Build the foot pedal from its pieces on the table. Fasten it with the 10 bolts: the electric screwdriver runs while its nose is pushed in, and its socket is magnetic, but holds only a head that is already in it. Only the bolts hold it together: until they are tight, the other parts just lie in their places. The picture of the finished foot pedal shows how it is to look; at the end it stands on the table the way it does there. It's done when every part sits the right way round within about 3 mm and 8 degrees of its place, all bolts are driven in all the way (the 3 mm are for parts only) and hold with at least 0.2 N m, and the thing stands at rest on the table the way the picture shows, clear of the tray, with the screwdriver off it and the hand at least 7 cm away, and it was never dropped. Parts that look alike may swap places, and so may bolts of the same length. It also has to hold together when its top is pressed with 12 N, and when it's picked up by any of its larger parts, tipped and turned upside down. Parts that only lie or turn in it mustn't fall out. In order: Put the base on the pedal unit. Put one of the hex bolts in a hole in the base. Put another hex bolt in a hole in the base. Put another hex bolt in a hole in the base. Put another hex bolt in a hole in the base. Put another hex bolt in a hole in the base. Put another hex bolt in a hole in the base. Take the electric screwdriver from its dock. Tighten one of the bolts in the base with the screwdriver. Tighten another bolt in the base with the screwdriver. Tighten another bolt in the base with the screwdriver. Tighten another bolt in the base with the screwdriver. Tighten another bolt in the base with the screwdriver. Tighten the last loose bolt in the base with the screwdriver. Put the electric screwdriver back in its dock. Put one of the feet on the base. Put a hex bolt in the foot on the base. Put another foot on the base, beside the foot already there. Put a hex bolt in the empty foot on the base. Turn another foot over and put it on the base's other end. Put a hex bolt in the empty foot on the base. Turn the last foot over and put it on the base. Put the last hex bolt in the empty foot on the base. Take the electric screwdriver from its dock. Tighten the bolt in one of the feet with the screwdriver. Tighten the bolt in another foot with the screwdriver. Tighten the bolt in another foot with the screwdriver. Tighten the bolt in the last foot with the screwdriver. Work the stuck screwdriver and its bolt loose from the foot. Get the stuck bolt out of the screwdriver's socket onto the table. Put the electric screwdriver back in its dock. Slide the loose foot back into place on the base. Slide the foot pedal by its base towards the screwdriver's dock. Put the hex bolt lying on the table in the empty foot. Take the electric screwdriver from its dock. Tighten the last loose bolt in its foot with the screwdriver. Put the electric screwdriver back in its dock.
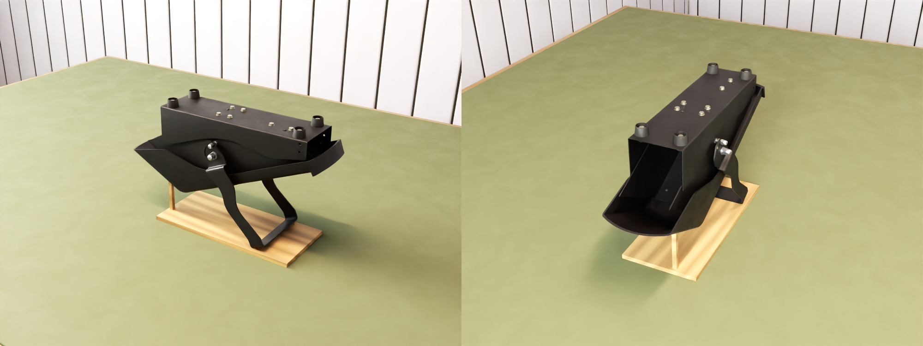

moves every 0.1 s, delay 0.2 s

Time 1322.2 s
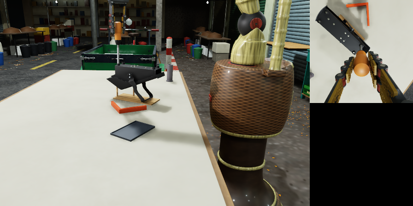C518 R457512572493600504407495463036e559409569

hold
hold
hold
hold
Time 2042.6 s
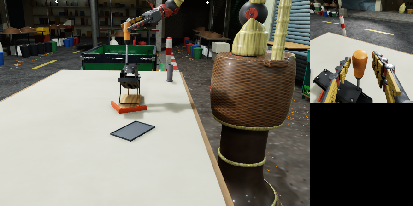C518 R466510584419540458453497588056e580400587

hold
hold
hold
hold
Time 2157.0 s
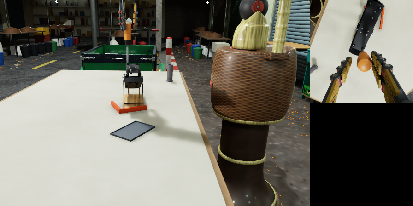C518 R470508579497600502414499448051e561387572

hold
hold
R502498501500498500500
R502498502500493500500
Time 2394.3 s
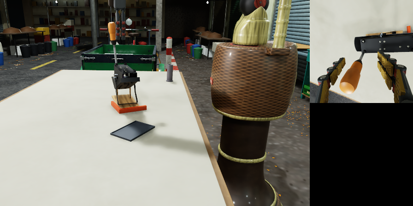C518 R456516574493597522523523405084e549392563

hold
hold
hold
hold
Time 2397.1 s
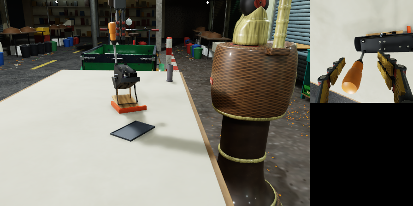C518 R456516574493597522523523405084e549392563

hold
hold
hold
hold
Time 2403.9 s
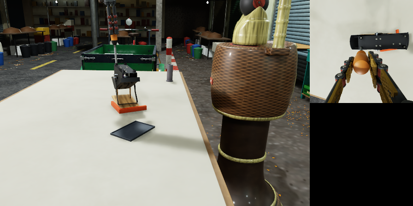C518 R448512576505600507530505405036e540399568

R508498500501500507500
R508499501500499507500
R507500501500499506500
R504503501
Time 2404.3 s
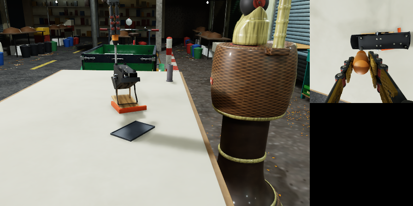C518 R451512575500600509530509405036e544396567

R503505500
R502507501
R503508501
R502509501
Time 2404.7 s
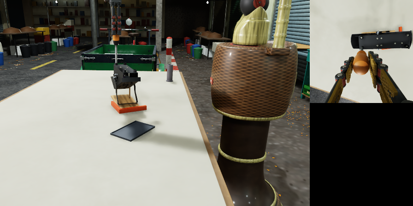C518 R452513575496599509531510405036e547394567

R502512501
R503515501
R504516501
hold
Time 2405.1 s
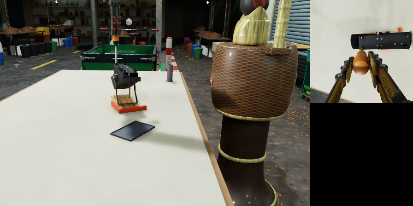C518 R451513575497600508532509406036e546395568

hold
R507514502
hold
hold
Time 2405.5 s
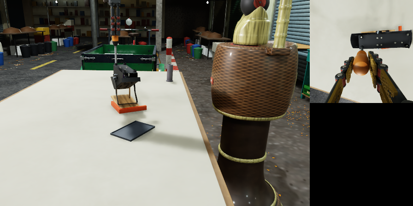C518 R451513575496600508530509405036e545395568

hold
hold
R506515501502500502500
R506516499503500502500
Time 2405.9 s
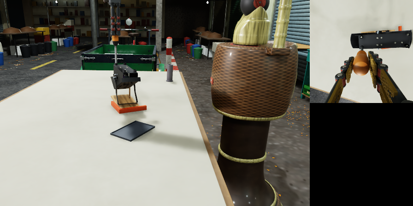C518 R451513575496600508530509405036e546395568

R506518497504500502500
R506520496504500502500
R507520496
R507520498502500502500
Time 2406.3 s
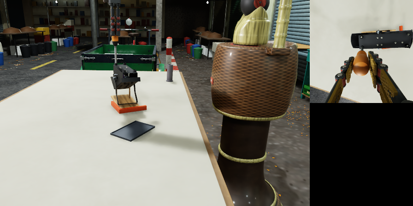C518 R450514574496599510530511405036e545395567

hold
hold
hold
hold
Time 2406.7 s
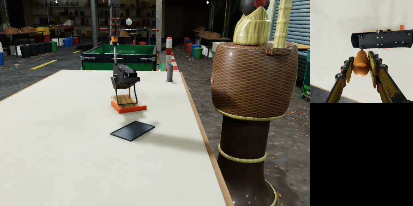C518 R450514574495599512530513405036e545395566

hold
hold
R508519500
R509520498503500500500
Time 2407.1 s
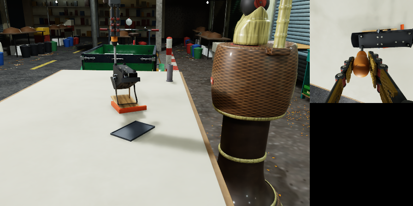C518 R450514573494599511530513405036e545395566

R509521496504500501500
R509522495505499501500
R508523496505500500500
hold
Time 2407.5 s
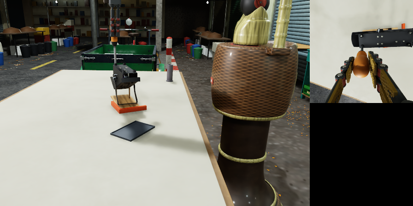C518 R450514573492599513529515406036e546394565

hold
R507522501
hold
hold
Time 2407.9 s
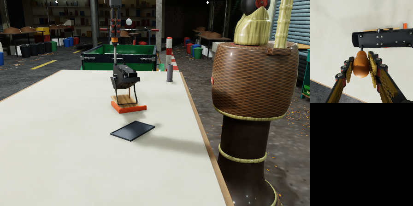C518 R451515571491598518529519406036e546395563

hold
hold
hold
R505521502503499501500
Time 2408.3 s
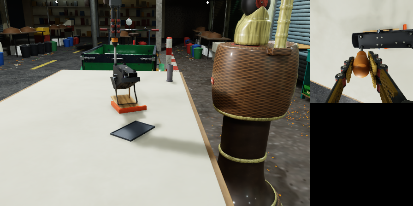C518 R451515571493598517529519406036e545395563

R506521501505499502500
R507521500506500501500
R506520501506501500500
hold
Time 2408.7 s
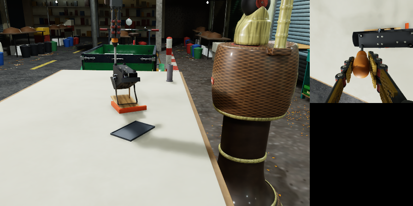C518 R451515569490597520530523407036e547394562

hold
hold
R506518506503499502500
hold
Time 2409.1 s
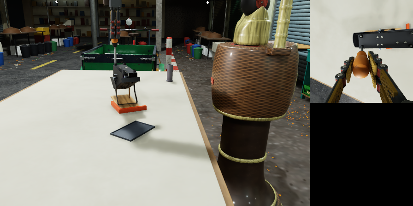C518 R451515569491597523529524407035e546395561

hold
R506518505
hold
R506519504504500501500
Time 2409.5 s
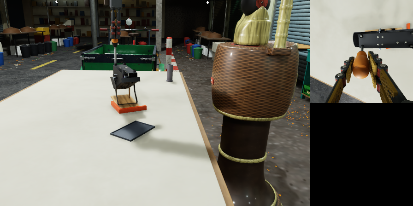C518 R451516569490597523529525408036e546395561

R506520502505500502500
R507520501506500502500
R506520500507500502500
R506520501
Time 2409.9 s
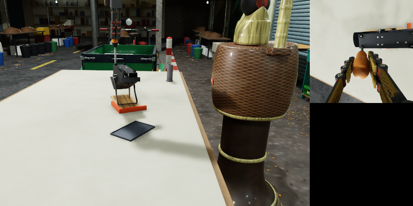C518 R452516568490596524528526408036e546395560

hold
hold
hold
hold
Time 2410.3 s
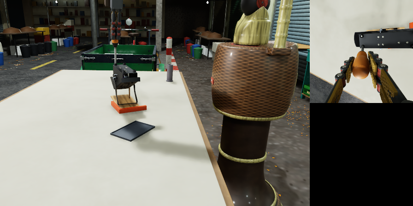C518 R452516568489596527528529409036e547395559

hold
R507518503503499501500
hold
R507519501504499502500
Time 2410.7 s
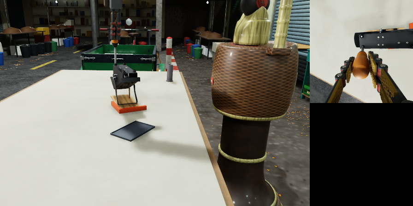C518 R452516568490596527528529409036e546395558

R507520499
R507521498505500502500
R508521497505499502500
R508521498
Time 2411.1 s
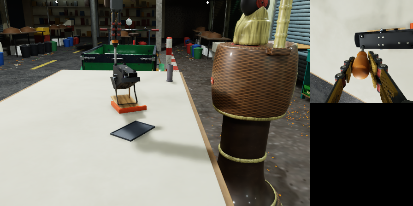C518 R452516567489595529528531409036e546395558

hold
hold
hold
hold
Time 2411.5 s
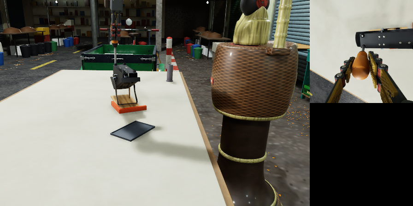C518 R452517567487594531528533410037e546396557

hold
R508519498502500500500
hold
R509521498
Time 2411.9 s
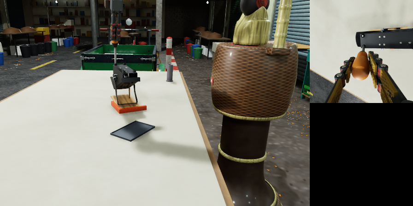C518 R452517567487594531528534410037e546396557

R508522498
R507525497503499500500
R507526497
R507526498
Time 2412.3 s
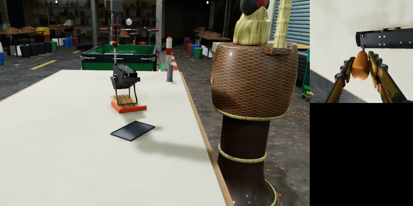C518 R452517567487594532527534410036e547396556

hold
hold
hold
hold
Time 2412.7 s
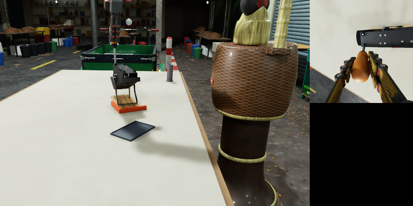C518 R451518566485593534528537411036e546396555

hold
hold
hold
R510522501501500498500
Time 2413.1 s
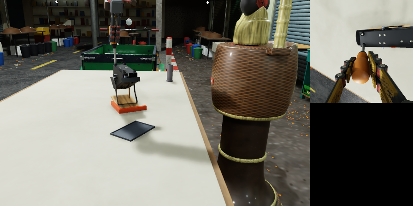C518 R451519566485593533528536411035e546396555

R509523501502500499500
R509524501503501499500
R509525501503500499500
R509525501
